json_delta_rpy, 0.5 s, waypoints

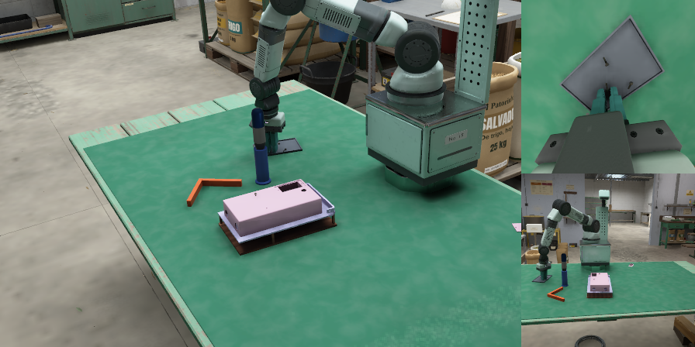R 265 -404 16, -6 -6 -100, -69 72 0, 11. Camera 1069 1182 854, -38 -80 -46, -88 46 -8

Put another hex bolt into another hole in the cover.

{"arm": {"position": {"x": -0.5, "y": 0.2, "z": -2.0}, "rotation": {"roll": 0.0, "pitch": 0.0, "yaw": 0.1}, "grip": 0.00}}
